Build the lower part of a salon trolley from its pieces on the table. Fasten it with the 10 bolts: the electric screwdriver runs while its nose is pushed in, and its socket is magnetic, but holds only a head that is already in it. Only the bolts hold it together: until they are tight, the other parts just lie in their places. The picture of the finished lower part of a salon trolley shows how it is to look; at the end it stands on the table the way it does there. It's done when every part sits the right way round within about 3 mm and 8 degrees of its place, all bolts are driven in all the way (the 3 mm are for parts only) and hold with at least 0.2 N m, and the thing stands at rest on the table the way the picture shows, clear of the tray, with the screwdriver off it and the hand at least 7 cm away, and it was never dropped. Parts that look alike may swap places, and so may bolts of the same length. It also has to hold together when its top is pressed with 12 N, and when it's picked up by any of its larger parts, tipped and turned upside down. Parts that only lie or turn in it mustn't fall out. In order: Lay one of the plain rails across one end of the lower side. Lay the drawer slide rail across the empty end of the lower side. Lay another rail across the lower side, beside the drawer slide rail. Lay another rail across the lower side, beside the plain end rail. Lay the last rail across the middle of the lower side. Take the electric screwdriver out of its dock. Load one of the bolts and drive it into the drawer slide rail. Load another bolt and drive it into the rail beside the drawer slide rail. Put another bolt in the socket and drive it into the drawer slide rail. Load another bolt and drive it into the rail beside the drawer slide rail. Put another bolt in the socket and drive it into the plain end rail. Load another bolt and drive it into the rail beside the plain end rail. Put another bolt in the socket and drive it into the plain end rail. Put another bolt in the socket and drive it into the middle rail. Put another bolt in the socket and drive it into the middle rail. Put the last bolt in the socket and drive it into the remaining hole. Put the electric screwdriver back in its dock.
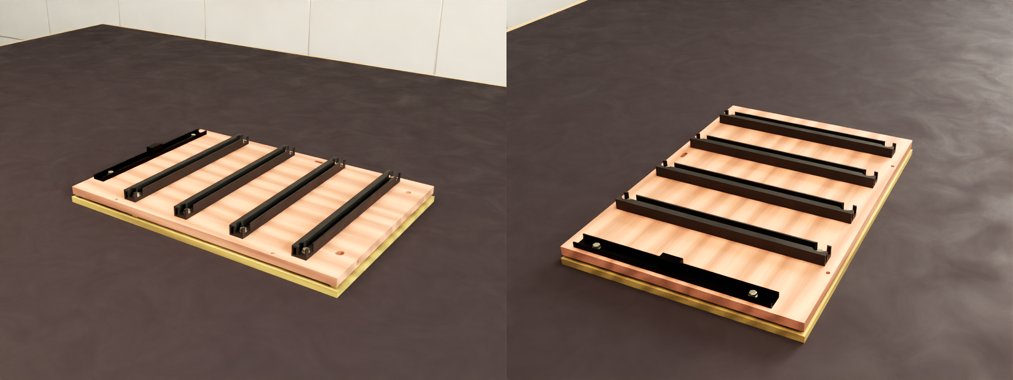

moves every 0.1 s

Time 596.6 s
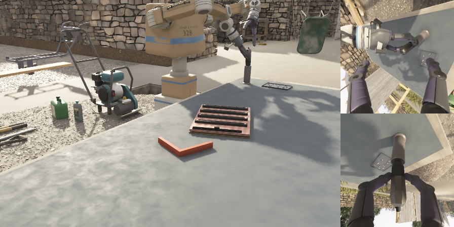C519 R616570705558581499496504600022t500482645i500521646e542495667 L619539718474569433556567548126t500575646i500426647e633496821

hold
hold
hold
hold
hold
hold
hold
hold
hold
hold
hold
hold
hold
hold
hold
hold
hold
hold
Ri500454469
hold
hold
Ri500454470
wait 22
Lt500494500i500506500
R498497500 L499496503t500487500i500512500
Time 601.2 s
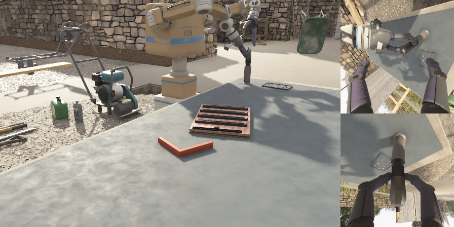C519 R616570705558581499496504600022t500482645i500521646e542495667 L619539718474569433556567548126t500573646i500428647e633496821

R498494499 L500494506t500488500i500512500
R499486499 L502495508t500490500i500511500
R499478499 L505499510t500493500i500511500
R498468499 L508503514t500495500i500511500
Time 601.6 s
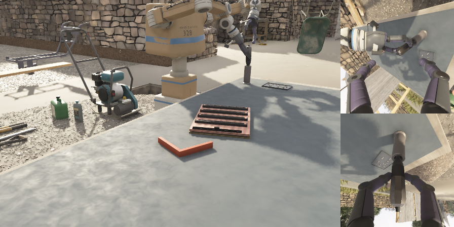C519 R616567705558581499496504600022t500482645i500521646e541492667 L620538721475569433556567548102t500560646i500441647e633496825

R498459500 L510507516t500495500i500511500
R498450501i500454469 L511513516t500494500i500511497
R498444500500499501500 L511519514t500493500i500512493
R494448493501495501500e482474497 L511523513t500492500i500513487
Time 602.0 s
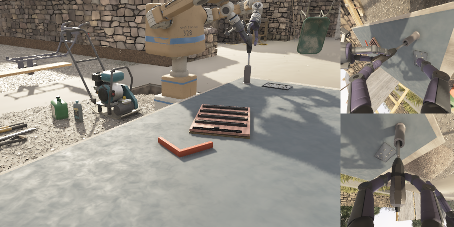C519 R616546705558582500495504600022t500481645i500521646e537481669 L625544728474569432556568548077t500551646i500458644e633500831

R487456483501492500500 L512525512t500492498i500512487
R477473470502490500500i500454470 L512524511t500492495i500510491
R469488460502490500500 L512525511t500492492i500510496
R466501457502490501500 L510523510t500491489i500509499
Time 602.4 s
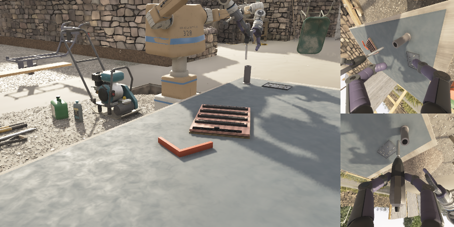C519 R608534695557582509482502598022t500481646i500520646e524477656 L631555733474569433556567548052t500541642i500472631e633506835

R466505456502489501500 L510520509t500489488i500513499
R465507456502489501500e458516464 L509516508t500491492i500512499
R465508458501490501500 L507512506t500493496i500506499
R467508462501490501500 L505509505t500494499i500504500
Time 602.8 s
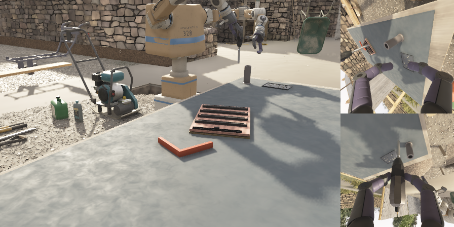C519 R596537679555582518469499595022t500481646i500520646e506484640 L635563736474569433556567548029t500530630i500484631e632509837

R472507469502492501500 L503506503t500495500i500502500
R480505477501494501500 L501503502t500491500
R488502486 Lt500493500
R495500494500499500500 Lt500494498i500508496
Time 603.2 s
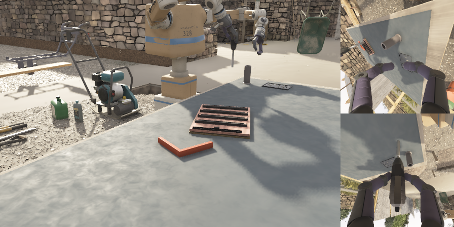C519 R585540666551582525459498591022t500481646i500520646e496488635 L636565737474569433556567548017t500520630i500486630e632510837

R498499499 Lt500490494i500518489
R499498500 Lt500484490i500525482
Lt500487493i500517488
Lt500501504i500488508
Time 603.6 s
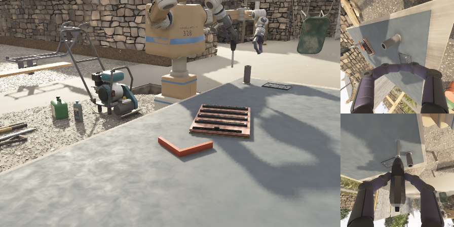C519 R585540666551582526459497591022t500481646i500520646e495489635 L636565737475569433556567548000t500512625i500499623e632510837

Li500488507
Lt500502504
hold
Lt500501501
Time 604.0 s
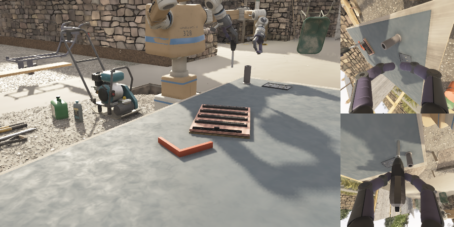C519 R585540666551582526459497591022t500481646i500520646e495488635 L636565737475569433556567548009t500513630i500487630e632510837

hold
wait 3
B501501497
B503503487
B506506473
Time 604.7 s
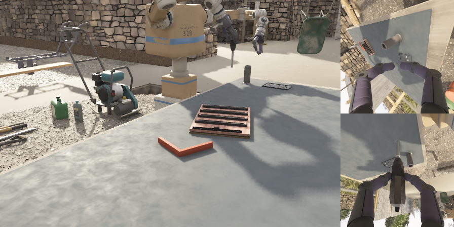C519 R585540666552582525460497591022t500481646i500520646e494488635 L636565736474569433557567548010t500514630i500487630e634510835

B510509460
B513511447
B515513438
B518515429
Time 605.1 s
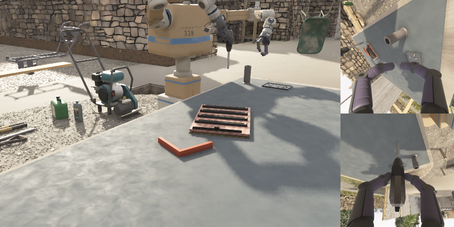C519 R576540656555582517474497597022t500481646i500520646e483489640 L638565719464569438563567539010t500514630i500487630e650510817

B519516425
B520516423
B519515424
B517514431
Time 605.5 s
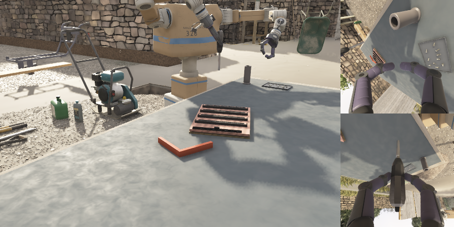C519 R562540646557582504496497600022t500481645i500520646e467489651 L636565693451569447570567524010t500514630i500487630e669510787

B515513438
B513511449
B510509460
B506506474
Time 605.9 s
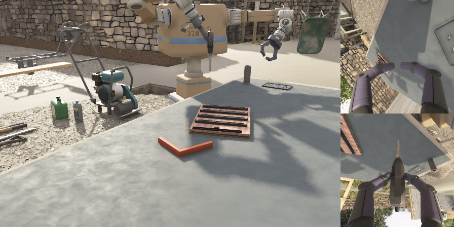C519 R550540641557582496511497599022t500481645i500520646e457488660 L631565675444570455573567513010t500514630i500487630e679510763

hold
hold
hold
hold
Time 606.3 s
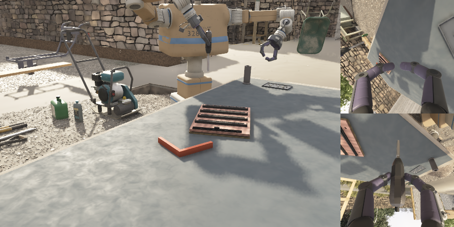C519 R549540640557582494513498599022t500481645i500520646e456488661 L630565674443569456573567511010t500514630i500487630e680510760

hold
hold
hold
hold
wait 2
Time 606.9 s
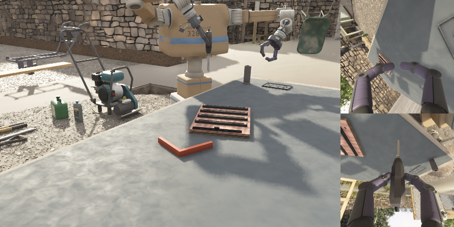C519 R549540640557582495513497599022t500481645i500520646e456488661 L630565674443569456573567511010t500514630i500487630e679510760

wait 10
L502496503
L506491506
L510491511497504495500
L512496515493511488500
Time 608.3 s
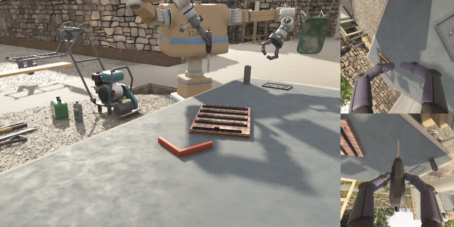C519 R549540640557582495513497599022t500481645i500520646e456488661 L633563676444570456575566509010t500514630i500487630e680509763

L511503515489519480500
L509509514487526474500
L507513513486531471500
L506515513487534470500
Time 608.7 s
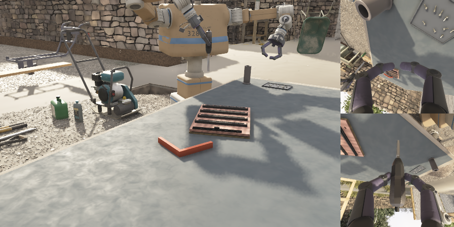C519 R549540640557582495513497599022t500481645i500520646e456488661 L637566681453579459588540476010t500514630i500487630e680506764

L505516512488535470500
L505517512490537470500e496490488
L505517512493537472500
L505517512494538472500
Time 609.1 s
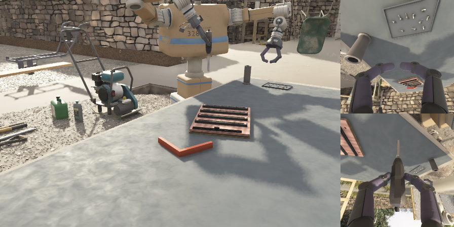C519 R549540640557582495513497599022t500481645i500520646e456489661 L640575687472590467566493425010t500514630i500487630e679503761

L504518511496540473500
L503518510499540474500
L503518510501539475500e490492475
L503518510502541476500
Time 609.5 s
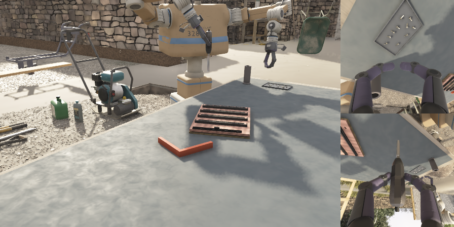C519 R549540640557582495513497599022t500481645i500520646e456488661 L643584692491597475506476403010t500514630i500487630e676500753

L503518509504541477500
L502519508507540478500
L502519507508537481500
L502519506507529486500e485502475
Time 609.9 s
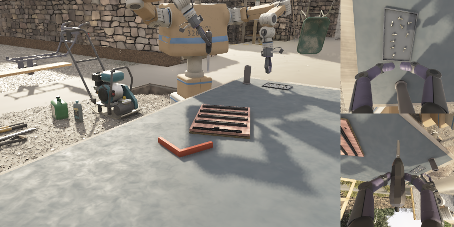C519 R549540640557582495513497599022t500481645i500520646e456488661 L645591695508598483452489413010t500514630i500487630e670500742

L502518504505519491500
L501516502
L501511502
L500504502
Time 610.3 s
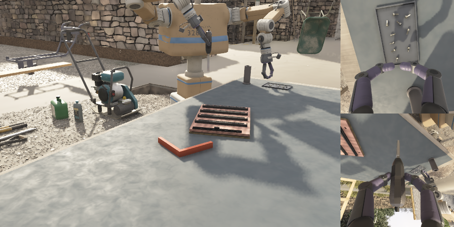C519 R549540640557582495513497599022t500481645i500520646e456488661 L646600696515598487433500426010t500514630i500487630e668502737

hold
hold
hold
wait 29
L500501500
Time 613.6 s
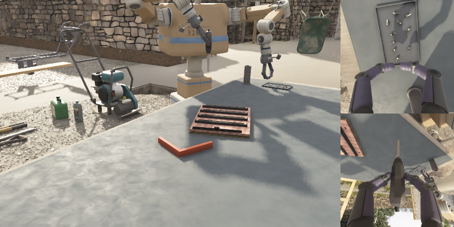C519 R549540640557582495513497599022t500481645i500520646e456488661 L646600696515598486433500426010t500514630i500487630e668502737

L500504500
L500509500500499499500
L500512500500498499500
L500513501500498500500
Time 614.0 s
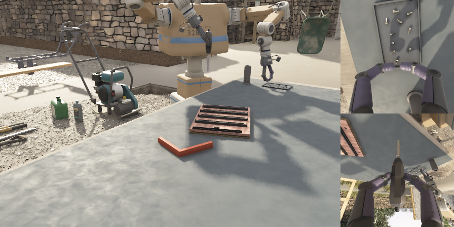C519 R549540640557582495513497599022t500481645i500520646e456488661 L646604695516598487434500425010t500514630i500487630e667505735

L501510501
L500507501
L500504501
L500502502
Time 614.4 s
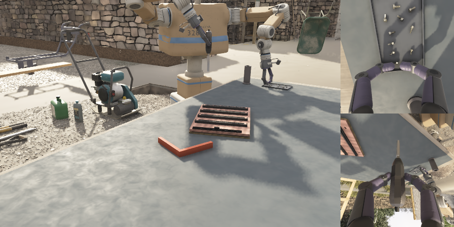C519 R549540640557582495513497599022t500481645i500520646e456488661 L646607695515598487435500424010t500514630i500487630e667508735

hold
hold
hold
hold
hold
hold
Rt500531484
hold
hold
hold
L500500501
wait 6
Lt500497500i500503500
Lt500495500i500505500
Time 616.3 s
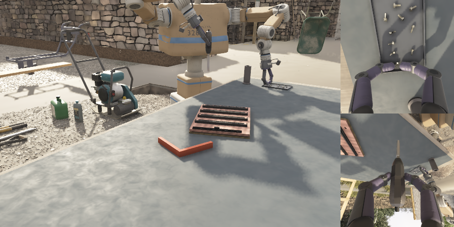C519 R549540640557582495513497599022t500481645i500520646e456488661 L647608696515598487435500424009t500513630i500487630e667508735

hold
Lt500496500i500505500
Lt500497501i500504501
Lt500497501i500504501
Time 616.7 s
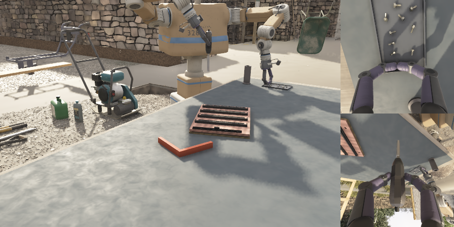C519 R549540640557582495513497599022t500481645i500520646e456488661 L647608696515598487435500424000t500507630i500493630e667508735

Lt500501500i500501500
Lt500499498i500504497e505521505
Lt500498497i500506495
hold
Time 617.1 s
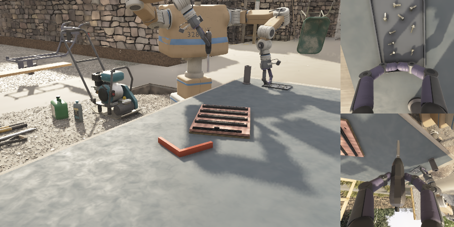C519 R549541640557582495513497599022t500481646i500520646e457490661 L647608696515598487435500424000t500508629i500494630e669513737

Lt500496498i500506497
hold
hold
hold
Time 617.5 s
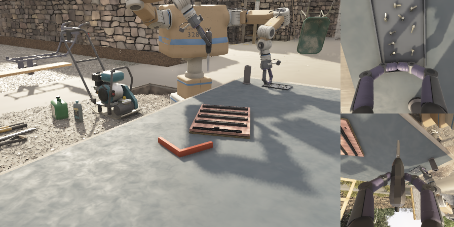C519 R549540640557582495513497599022t500481645i500520646e457489661 L647608696516598487435500424000t500508629i500494630e669513737

hold
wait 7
R500496501 L500498501
R500492501 L500496501
R501487501 L499490501
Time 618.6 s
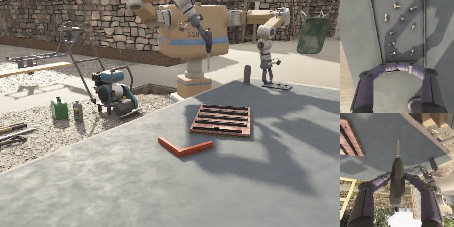C519 R549539640557582495513497599022t500481645i500520646e457489662 L647607696515598487435500424000t500508629i500494630e669513737

R502483501 L499483501
R506479500 L497477498497495501500
R509475499 L494474495495488503500e499481502
R514473498 L491477493492478507500
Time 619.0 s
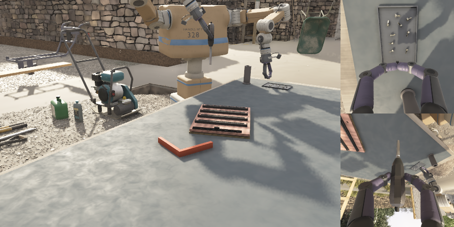C519 R552530639557582495513497599022t500481645i500520646e460485662 L645598694514598483444494417000t500507629i500494630e669507738

R518471496 L489480491488470511500e504491509
R522471496 L487483489486465514500
R523472497 L485484488486463516500
R523473497 L483484487487463518500
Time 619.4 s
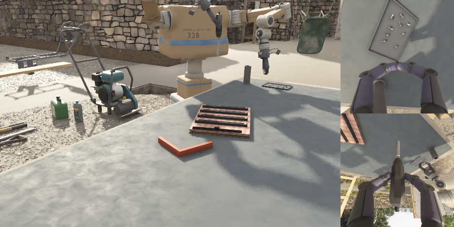C519 R560520638557582495513497599022t500481645i500520646e472477664 L640592689507595471488472405000t500507629i500494630e671505742

R523474496 L483486487488464519500
R525474495e538481512 L482487487488464522500
R526474495 L483488487489465523500
R525475495 L483488486490465524500
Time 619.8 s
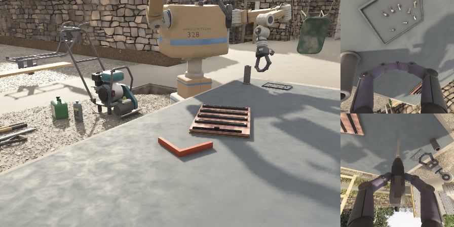C519 R573509635557582495513497599022t500481645i500520646e487469670 L631586682497589455553463424000t500507629i500494630e673507745

R521481495 L483489485492467525500
R518482495 L482489484492467527500
R515484496 L482491485493468528500
R511486498 L481491485494468530500
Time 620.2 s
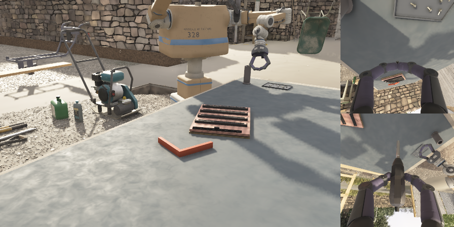C519 R581502633557582495513497599022t500481645i500520646e504467678 L624582674488581442592486462000t500507629i500494630e674512747

R507490499 L481491484495470530500
R503494500 L480490484496472531500
L480490485496473533500
L481490485497474534500
